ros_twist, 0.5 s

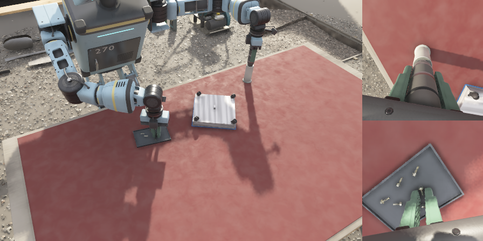R 578 -3 15, 0 0 -100, 57 83 0, 10. L 434 595 145, 0 0 -100, 84 -54 0, 36. Base. Camera 1362 -310 909, -63 34 -70, 47 88 1

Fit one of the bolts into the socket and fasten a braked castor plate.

right_twist: {linear: {x: 0.000, y: 0.000, z: 0.000}, angular: {x: 0.00, y: 0.00, z: 0.00}}
right_gripper: {position: 0.000}
left_twist: {linear: {x: 0.000, y: 0.000, z: 0.000}, angular: {x: 0.00, y: 0.00, z: 0.00}}
left_gripper: {position: 0.001}
cmd_vel: {linear: {x: 0.000, y: 0.000}, angular: {z: 0.000}}
